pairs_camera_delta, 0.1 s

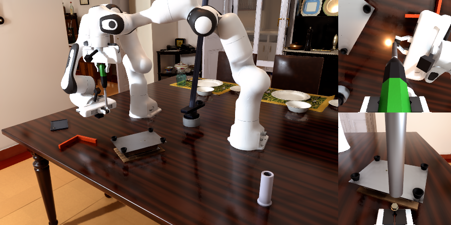R -320 -6 1418, 76 30 -58, -65 28 -70, 2. L -317 -206 1337, 2 95 32, -90 -13 41, 28. Camera 632, -2 -94 -35

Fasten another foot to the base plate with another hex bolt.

R: position x=+0 y=+0 z=+0 grip=-2 | L: position x=+1 y=+9 z=+5 rotation rx=+0.0 ry=+0.0 rz=+0.1 grip=-28
